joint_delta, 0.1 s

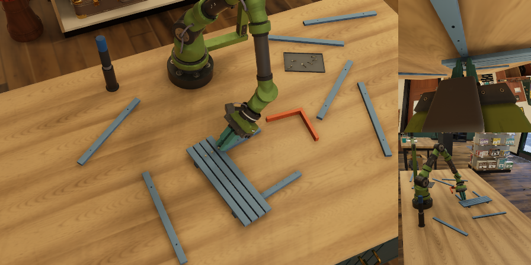R joints -37 34 -22 120 -59 52 -60, 361 -35 39, 10 -67 -74, 98 19 -3, 12. Camera 1026 -385 1171, -53 22 -82, 38 92 -1

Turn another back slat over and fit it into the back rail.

R500495500500500504495500
